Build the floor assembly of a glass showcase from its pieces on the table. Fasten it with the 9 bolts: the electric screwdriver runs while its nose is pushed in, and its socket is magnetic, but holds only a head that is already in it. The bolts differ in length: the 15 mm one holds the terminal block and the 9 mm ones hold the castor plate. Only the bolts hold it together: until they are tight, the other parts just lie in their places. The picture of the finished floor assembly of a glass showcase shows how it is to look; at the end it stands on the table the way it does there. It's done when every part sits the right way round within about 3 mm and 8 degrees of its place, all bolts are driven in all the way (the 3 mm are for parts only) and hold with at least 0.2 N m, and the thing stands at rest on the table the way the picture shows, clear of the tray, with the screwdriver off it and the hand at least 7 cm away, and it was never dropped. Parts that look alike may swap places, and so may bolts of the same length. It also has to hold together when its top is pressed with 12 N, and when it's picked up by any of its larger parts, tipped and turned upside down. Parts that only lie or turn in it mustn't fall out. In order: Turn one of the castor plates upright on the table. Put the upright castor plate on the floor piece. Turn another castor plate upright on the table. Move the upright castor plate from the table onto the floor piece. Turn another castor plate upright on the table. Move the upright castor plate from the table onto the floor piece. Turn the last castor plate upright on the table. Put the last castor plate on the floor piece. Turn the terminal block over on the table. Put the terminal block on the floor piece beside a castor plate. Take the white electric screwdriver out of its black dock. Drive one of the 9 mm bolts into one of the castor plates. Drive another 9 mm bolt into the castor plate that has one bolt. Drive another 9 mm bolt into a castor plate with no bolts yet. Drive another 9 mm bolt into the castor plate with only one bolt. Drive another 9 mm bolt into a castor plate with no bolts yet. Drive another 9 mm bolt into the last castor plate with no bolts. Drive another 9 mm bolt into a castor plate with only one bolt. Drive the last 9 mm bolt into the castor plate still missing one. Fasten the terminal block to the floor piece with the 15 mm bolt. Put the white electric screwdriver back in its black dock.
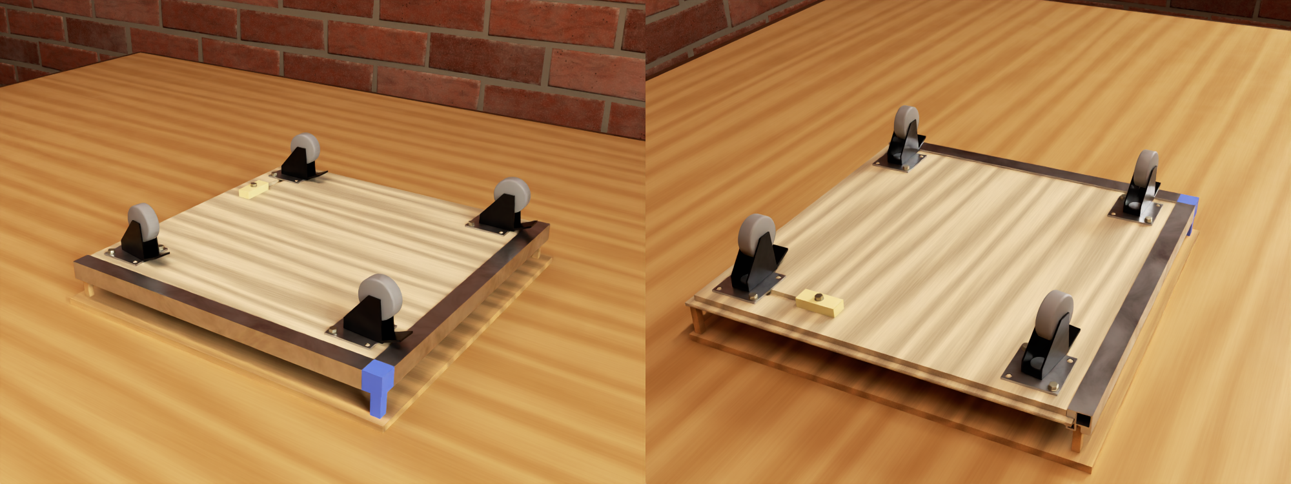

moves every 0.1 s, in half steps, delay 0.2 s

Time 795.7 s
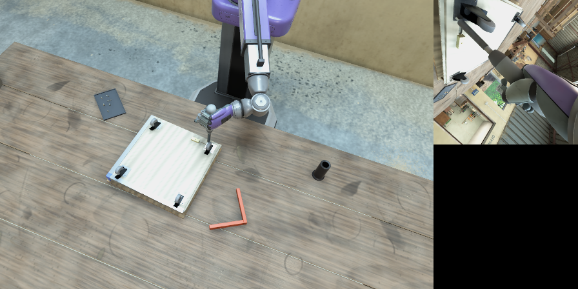C558 R494728425410504544458519411000t535565601i519532574m506529574r492526569l480527570e549709451

R496498502
R498498502
Rr500503484l502499480
R500498504
hold
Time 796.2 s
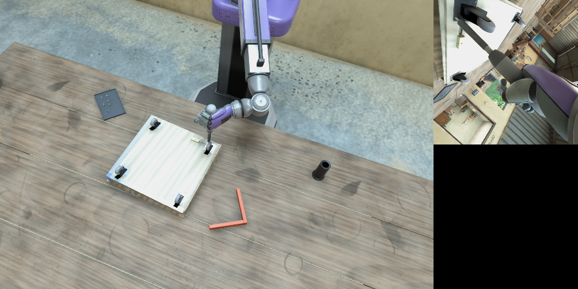C558 R494728425410504544458519411000t536565602i519532574m506529574r492526569l480527570e549709451

R498498500
Rt498502498
R498500502
R500500504
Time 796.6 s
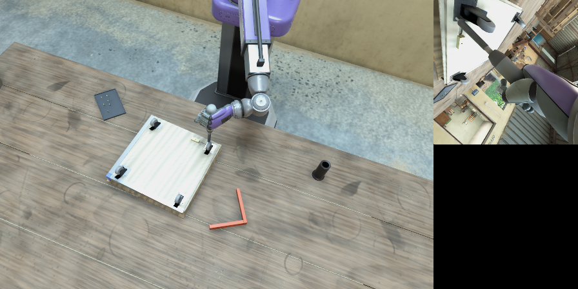C558 R494728425410504544458519411000t535565602i519532574m506529574r492526569l480527570e549709451

R500502504l503500480
hold
hold
hold
